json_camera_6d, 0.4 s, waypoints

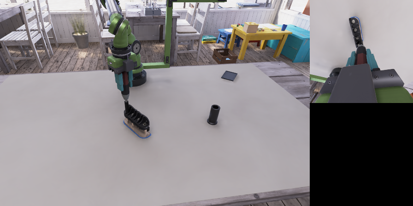R -117 -70 744, -1 80 59, -74 40 -55, 32. Camera 604, 1 -80 -60
{"arm": {"position": [-0.117, -0.070, 0.744], "rotation": [0.676, 0.442, -0.590, -0.737, 0.398, -0.547], "gripper": 0.032}}

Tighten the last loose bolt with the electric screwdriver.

{"arm": {"position": [-0.131, -0.080, 0.759], "rotation": [0.676, 0.443, -0.589, -0.737, 0.398, -0.547], "gripper": 0.000}}
